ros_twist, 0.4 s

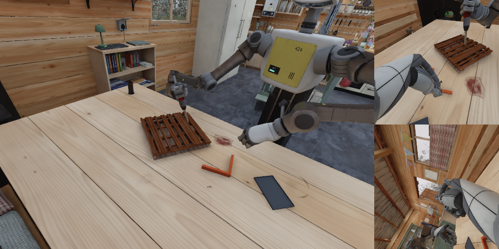R 676 -86 321, -38 81 44, 91 41 4, 0, tips 25 84 119, 26 83 97, 6 37 65, -12 33 61. L 563 184 165, -28 -38 -88, -91 39 13, 0, tips 19 -44 122, 20 -56 123, 7 -48 69, -11 -47 61. Base. Camera 1104 475 605, -50 -65 -57, -83 55 9

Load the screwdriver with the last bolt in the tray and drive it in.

right_twist: {linear: {x: 0.053, y: 0.177, z: 0.020}, angular: {x: 0.12, y: 0.33, z: 0.00}}
right_gripper: {position: 0.000}
right_thumb: {thumb_x: 0.000, thumb_y: 0.000, thumb_z: 0.000}
right_index: {index_x: 0.000, index_y: 0.000, index_z: 0.000}
right_middle: {middle_x: 0.000, middle_y: 0.000, middle_z: 0.000}
right_ring: {ring_x: 0.000, ring_y: 0.000, ring_z: 0.000}
left_twist: {linear: {x: 0.028, y: 0.063, z: -0.028}, angular: {x: -0.27, y: 0.03, z: 0.68}}
left_gripper: {position: 0.000}
left_thumb: {thumb_x: 0.000, thumb_y: 0.000, thumb_z: 0.000}
left_index: {index_x: 0.000, index_y: 0.000, index_z: 0.000}
left_middle: {middle_x: 0.000, middle_y: 0.000, middle_z: 0.000}
left_ring: {ring_x: 0.000, ring_y: 0.000, ring_z: 0.000}
cmd_vel: {linear: {x: 0.000, y: 0.000}, angular: {z: 0.000}}
